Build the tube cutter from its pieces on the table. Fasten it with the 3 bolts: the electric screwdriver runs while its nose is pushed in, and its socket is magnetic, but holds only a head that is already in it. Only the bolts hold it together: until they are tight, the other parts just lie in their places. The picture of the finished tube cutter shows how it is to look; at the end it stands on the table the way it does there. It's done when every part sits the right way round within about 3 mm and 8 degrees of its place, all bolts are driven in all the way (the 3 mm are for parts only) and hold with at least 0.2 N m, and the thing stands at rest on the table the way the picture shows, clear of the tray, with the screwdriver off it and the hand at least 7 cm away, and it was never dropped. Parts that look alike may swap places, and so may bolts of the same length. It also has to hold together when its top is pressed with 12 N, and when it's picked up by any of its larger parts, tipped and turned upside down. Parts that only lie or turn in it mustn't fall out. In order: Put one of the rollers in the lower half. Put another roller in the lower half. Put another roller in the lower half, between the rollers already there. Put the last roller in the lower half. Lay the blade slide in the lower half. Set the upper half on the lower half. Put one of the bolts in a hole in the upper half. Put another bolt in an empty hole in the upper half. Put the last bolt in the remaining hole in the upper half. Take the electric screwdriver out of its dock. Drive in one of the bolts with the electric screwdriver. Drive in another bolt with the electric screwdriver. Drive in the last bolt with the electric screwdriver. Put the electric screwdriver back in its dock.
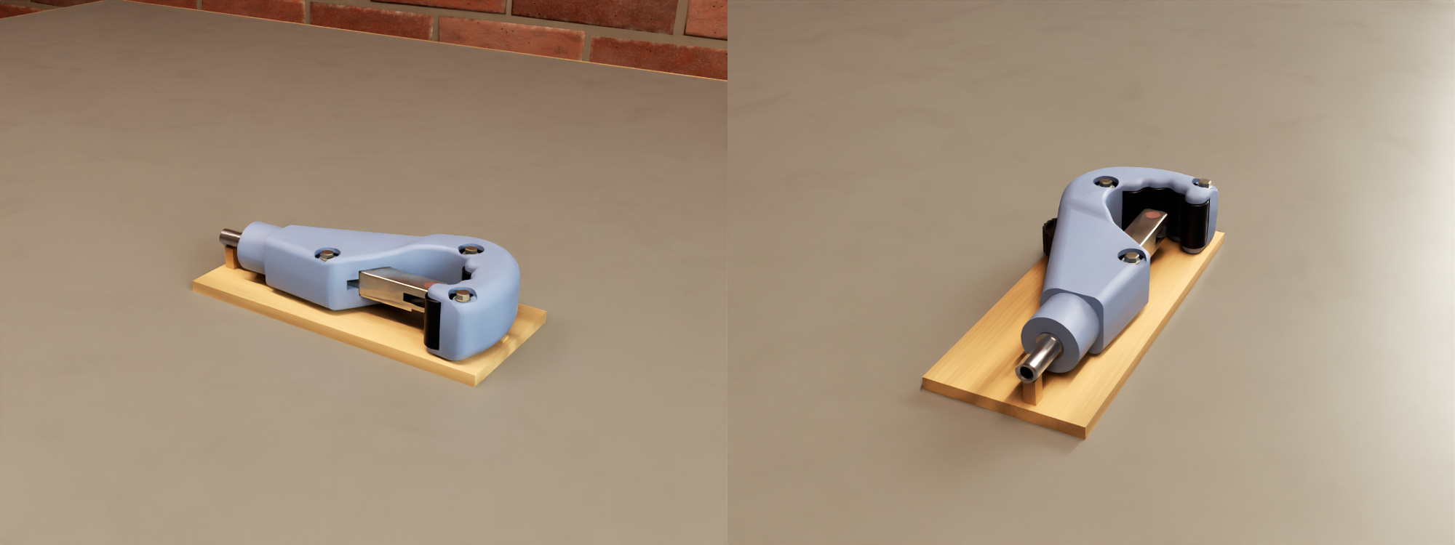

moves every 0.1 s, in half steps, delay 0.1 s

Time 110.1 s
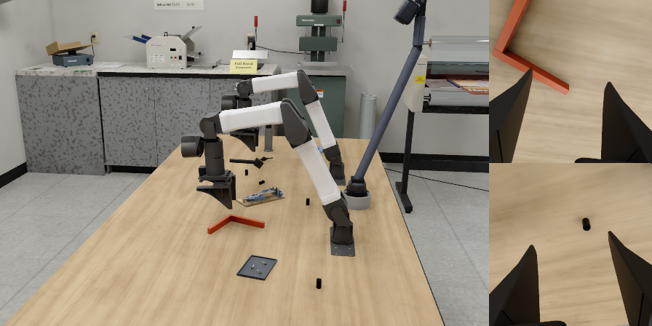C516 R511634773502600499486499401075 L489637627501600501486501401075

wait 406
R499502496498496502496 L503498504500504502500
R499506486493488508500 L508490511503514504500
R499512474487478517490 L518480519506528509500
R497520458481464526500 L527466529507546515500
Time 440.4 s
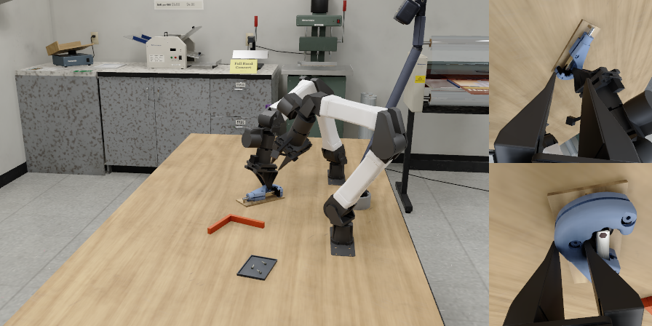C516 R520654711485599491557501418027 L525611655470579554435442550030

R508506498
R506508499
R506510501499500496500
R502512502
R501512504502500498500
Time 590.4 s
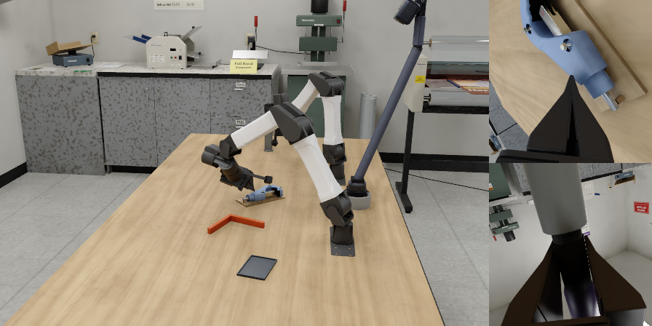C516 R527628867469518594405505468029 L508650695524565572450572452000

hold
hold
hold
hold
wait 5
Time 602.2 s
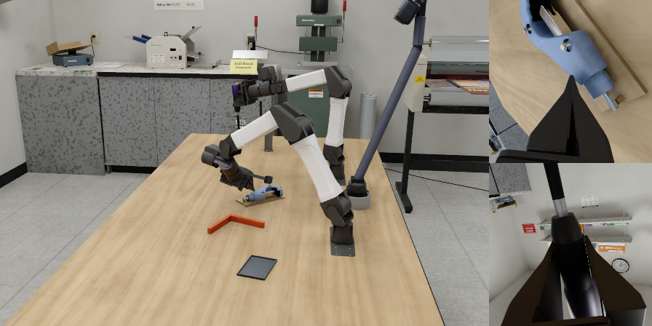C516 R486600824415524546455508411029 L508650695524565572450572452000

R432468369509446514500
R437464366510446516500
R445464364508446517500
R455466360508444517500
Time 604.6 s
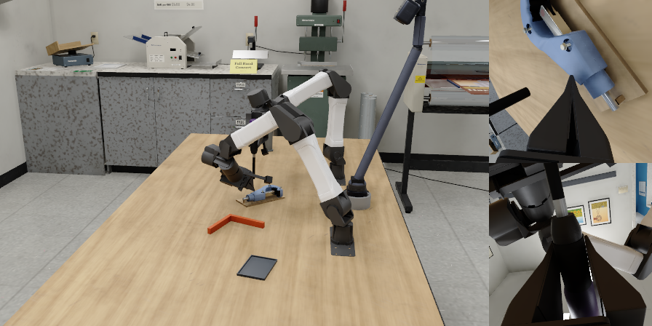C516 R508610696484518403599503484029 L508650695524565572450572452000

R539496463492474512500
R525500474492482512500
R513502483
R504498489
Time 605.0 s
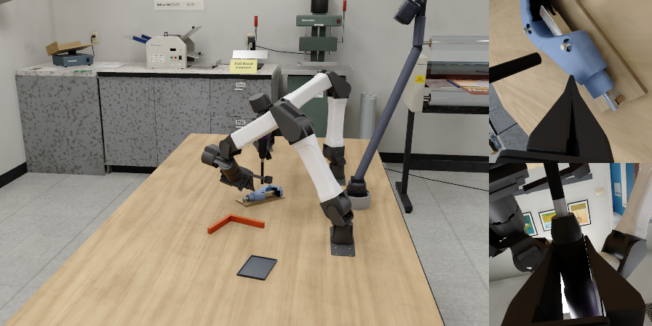C516 R514613691495516401600502495029 L508650695524565572450572452000

R501492494
R501486494
hold
hold
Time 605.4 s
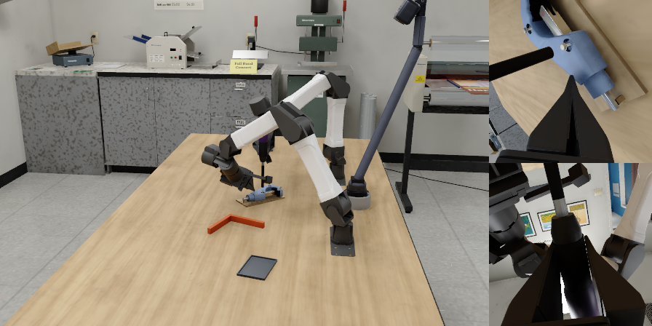C516 R514615691495516401600502496029 L508650695524565572450572452000

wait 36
R499480494
R496482501494496511500
R495486505494498509500
R495490505
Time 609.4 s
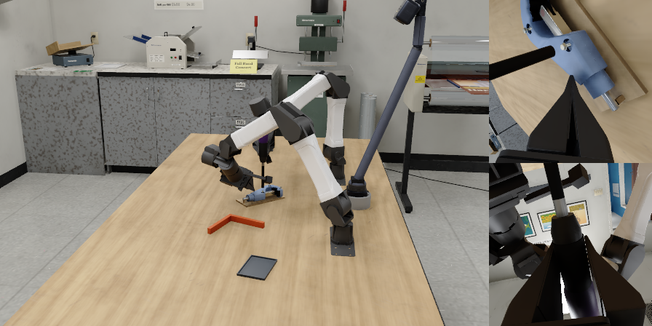C516 R514616691495516401600502495029 L508650695524565572450572452000

R495494507
R495492505
R496492501492496510500
R496488499
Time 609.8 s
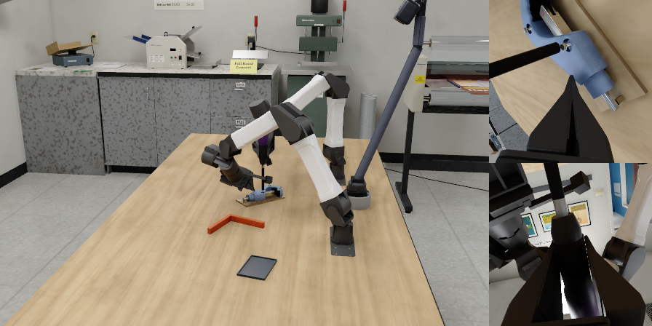C516 R514618693494516401600501494029 L508650695524565572450572452000

R497486496494496509500
R498490498497498507500
R500496498496498503500
R500502500498500500500
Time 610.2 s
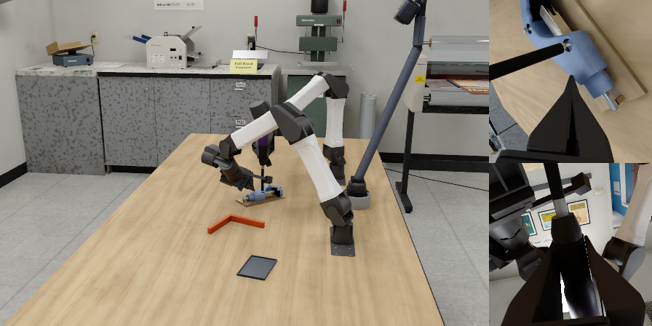C516 R514619692495515401600502495029 L508650695524565572450572452000

R500508500500500500500
R500514502502500498500
R501518504501500496500
hold
hold
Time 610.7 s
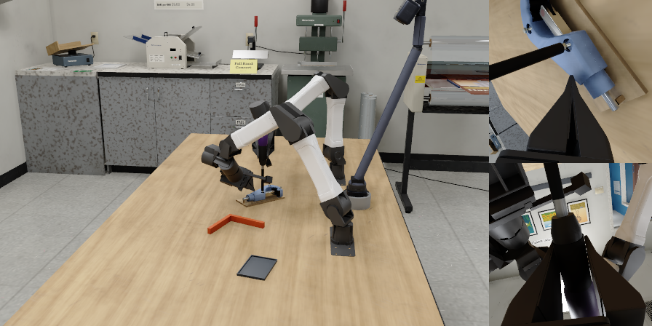C516 R514619692494515401600501495029 L508650695524565572450572452000

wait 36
R502514500
R505508495500498498500
R507504492500496498500
R508504490
R508504488
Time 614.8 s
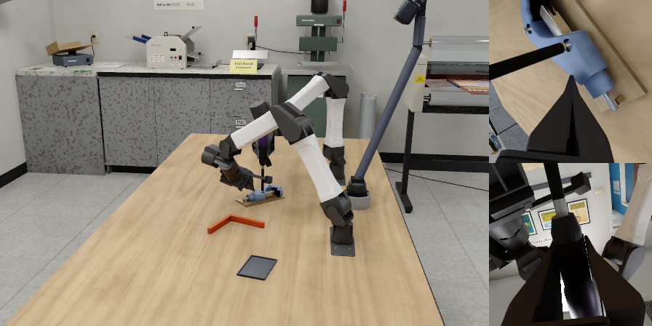C516 R514619692495515401600501495029 L508650695524565572450572452000

R508504488
hold
R509502492
R509506492500496498500
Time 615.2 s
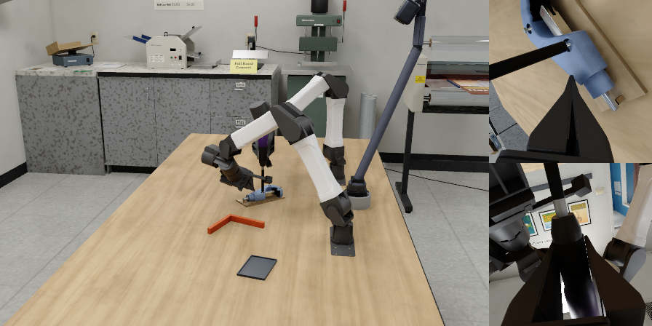C516 R514619691495516401600501495029 L508650695524565572450572452000

R507510494501498496500
R507514494
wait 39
R507520496502500491500
R508536500505502487500
R511552504510504480500
R516570507514506470500
R522584510517508466500
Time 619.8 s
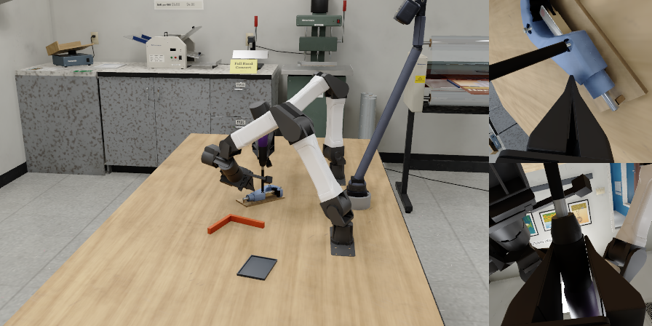C516 R514620692494516401600501494029 L508650695524565572450572452000

R524594515519508461500
R525600521518510459500
R523602524518510459500
R523600524518510459500
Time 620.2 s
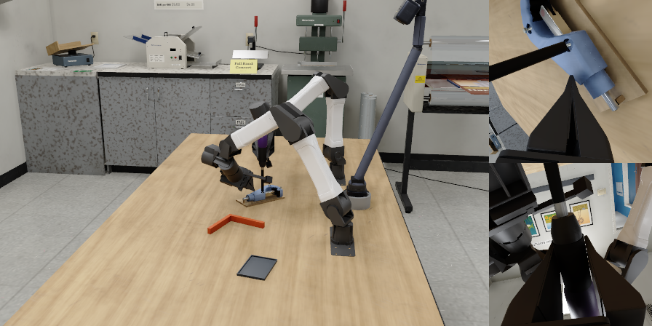C516 R514621692493517402600500493029 L508650695524565572450572452000

R521600524
R521600524518510459500
hold
hold
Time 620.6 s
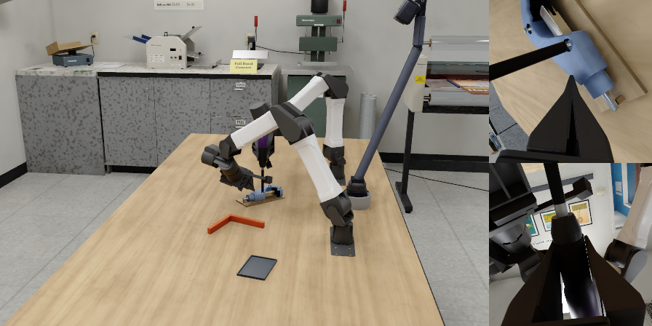C516 R514621692493516402600500493029 L508650695525565572450572452000

hold
R521600524
hold
hold
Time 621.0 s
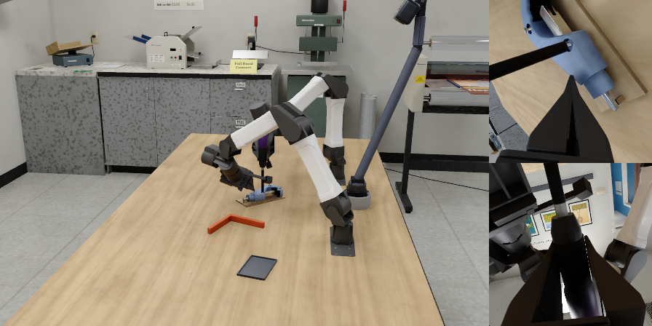C516 R514621692493516402600500493029 L508650695525565572450572452000

hold
hold
R521602524
hold
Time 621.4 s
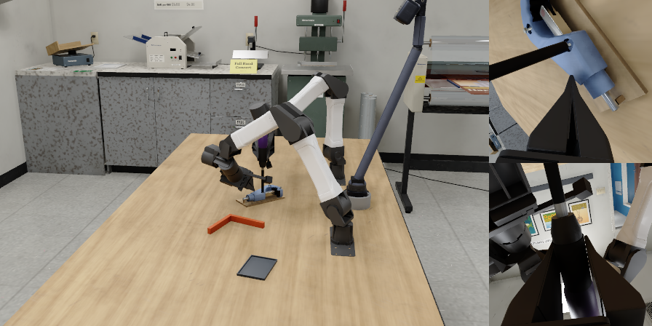C516 R514621692493516402600500493029 L508650695525565572450572452000

hold
hold
hold
hold
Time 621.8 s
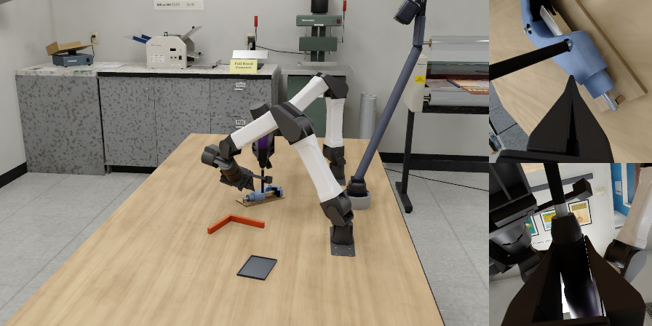C516 R514621692493516402600500493029 L508650695525565572450572452000

hold
hold
hold
R523602524
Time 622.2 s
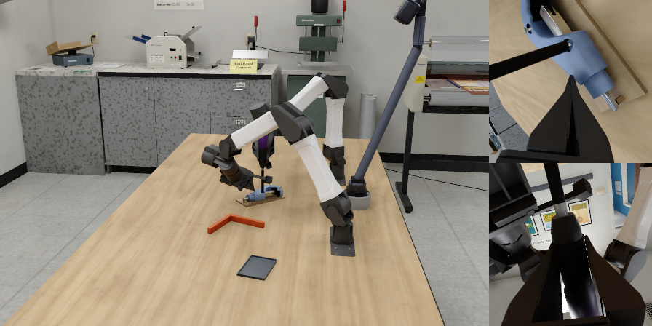C516 R514621692493516402600500493029 L508650695525565572450572452000

hold
hold
hold
hold
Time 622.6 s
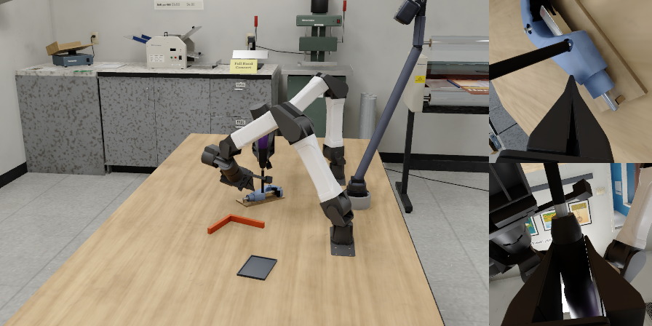C516 R514622692493516402600501493029 L508650695525565572450572452000

hold
R523600522
R521602522
hold
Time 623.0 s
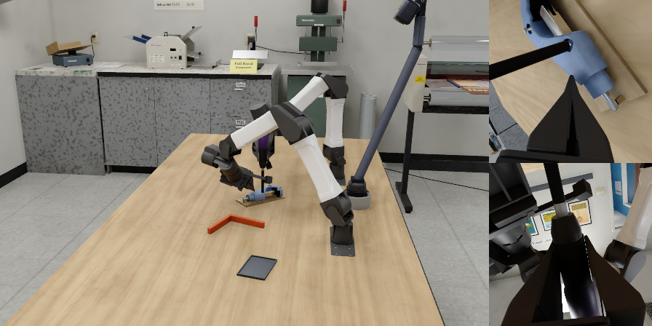C516 R514622692493516402600501493029 L508650695525565572450572452000

hold
hold
R523600524
hold
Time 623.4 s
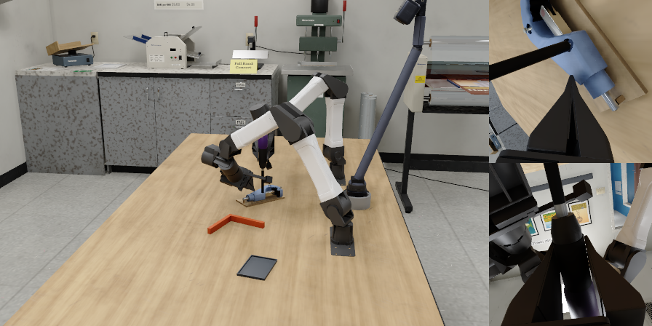C516 R514622692493516402600500493029 L508650695525565572450572452000

hold
hold
R523602524
hold
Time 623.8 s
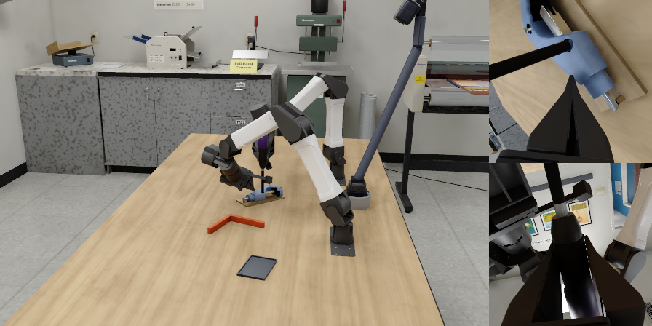C516 R514622692493516402600501493029 L508650695525565572450572452000

L502616442
hold
hold
hold
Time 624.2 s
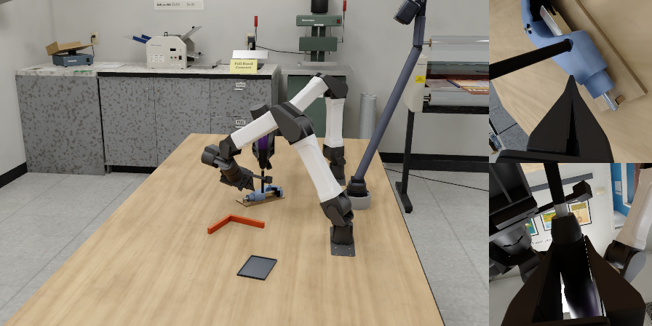C516 R514622692493516402600501493029 L508650695525565572450572452000

R523602522
hold
hold
hold
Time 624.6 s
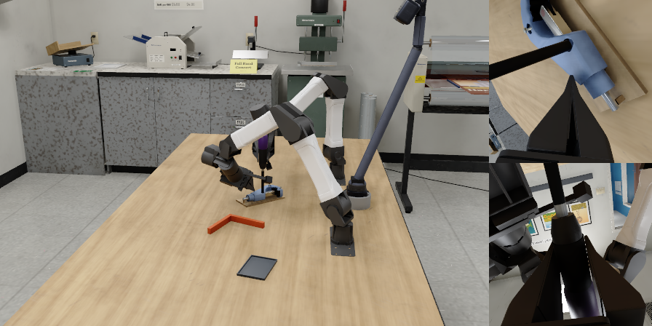C516 R514622692493516402600501493029 L508650695525565572450572452000

hold
R523602524
hold
hold
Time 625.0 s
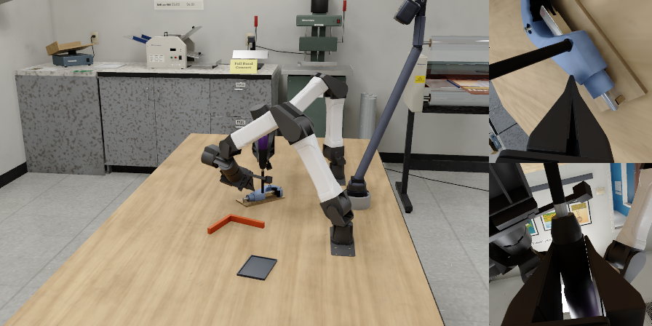C516 R514622692493516402600501493029 L508650695525565572450572452000

hold
hold
hold
hold
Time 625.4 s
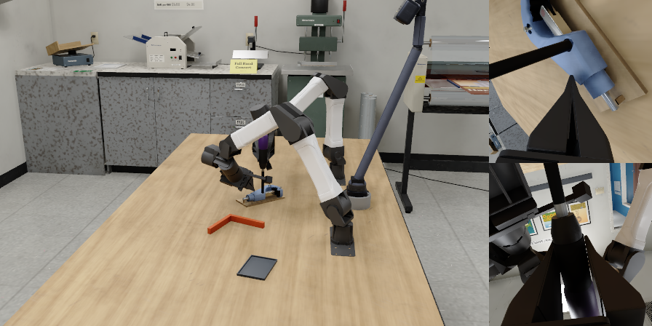C516 R514622692494516401600501494029 L508650695525565572450572452000

hold
hold
hold
hold
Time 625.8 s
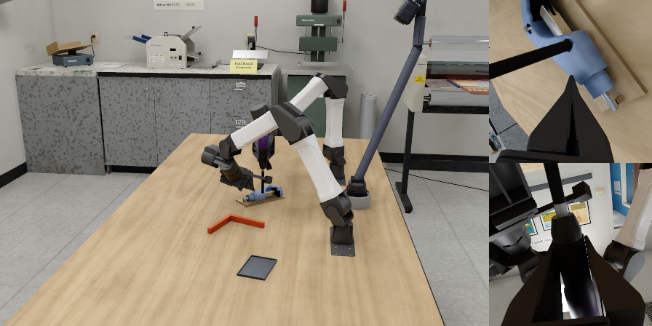C516 R514622692494516401600501494029 L508650695525565572450572452000

hold
hold
hold
hold
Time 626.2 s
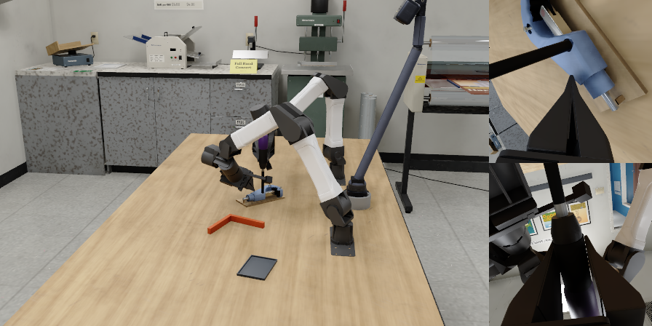C516 R514622692494516401600501494029 L508650695525565572450572452000

hold
hold
hold
R521592520519512461500
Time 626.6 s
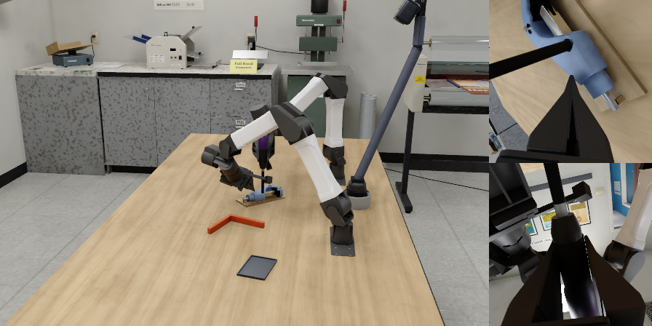C516 R514622692494516401600501494029 L508650695525565572450572452000

R512564516513508475500
R500534510506504489500
R493502504500502502500
R487474499495500515500
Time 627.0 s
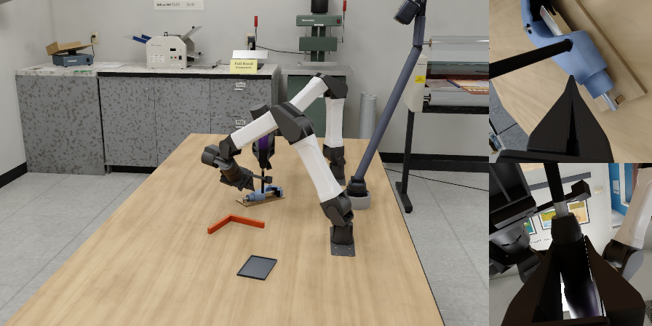C516 R514622692495514401600502495029 L508650695525565572450572452000

R483450495491498526500
R480426490487496537500
R481406488483494546500
R481388488482492553500
R483380487482494553500
R483380487484494548500
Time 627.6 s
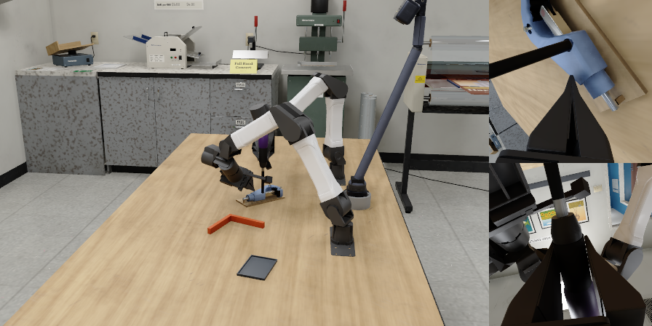C516 R514620692496513401600503496029 L508650695525565572450572452000

R485392489488496539500
R492420493493498526500
R503460504500500508500
R509486514504502497500
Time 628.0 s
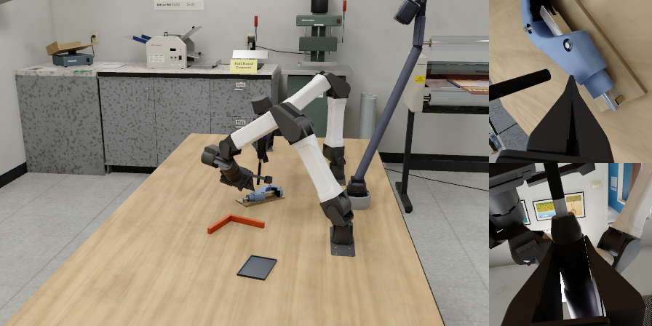C516 R513612692494511401599510495029 L508650695525565572450572452000

R515484532502504498500
R520472549498506502500
R525462560496508509500
R527462562496506511500
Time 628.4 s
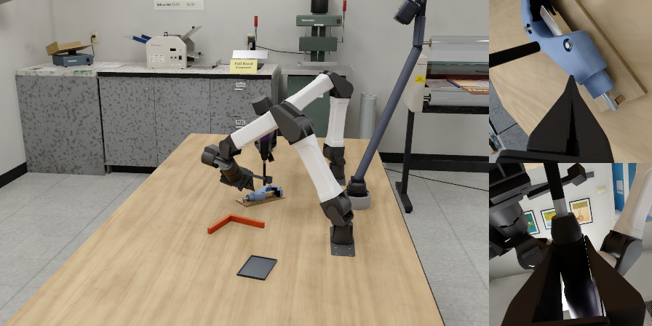C516 R516615698491515402600501492029 L508650695525565572450572452000

R527466552497504513500
R525472540
R517478525495498513500
R511482512495498513500
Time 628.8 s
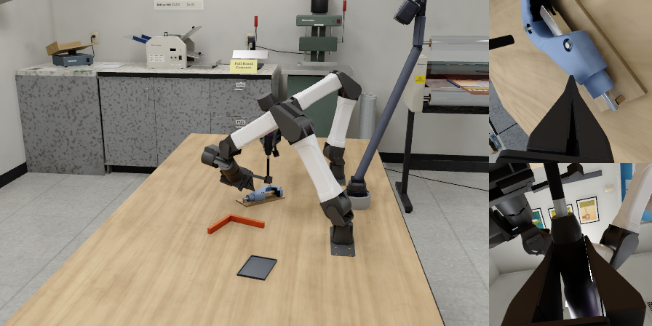C516 R520613706487516402599502487029 L508650695525565572450572452000

R503486505
R500486500496496511500
R498482498
R498480498
hold
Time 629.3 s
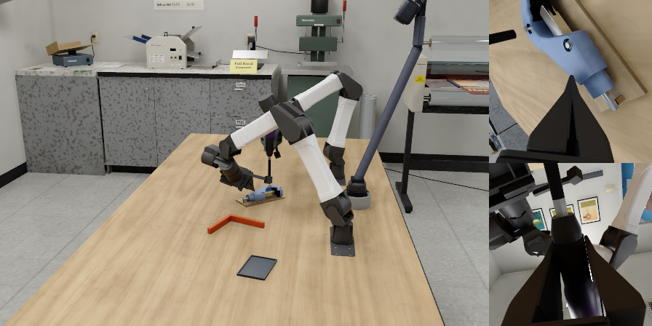C516 R520615708486516402599501486029 L508650695525565572450572452000

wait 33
R501484494497496513500
R504490489497494515500
R504498489
R502502489499496513500
R500498490
